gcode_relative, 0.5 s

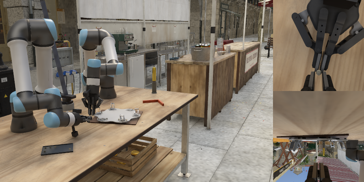R 431 -272 78, 0 97 -26, -100 0 0, 3. L 429 -236 111, 5 -22 -97, -98 -22 0, 12. Camera 1423 -1412 576, -49 84 -23, 86 50 -2

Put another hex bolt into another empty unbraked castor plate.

T1 G91 G1 X0.0 Y0.0 Z-0.1 A0.5 B-0.2 C0.0 S16.7
T2 G91 G1 X-0.5 Y0.2 Z0.0 A0.0 B0.0 C0.0 S0.0
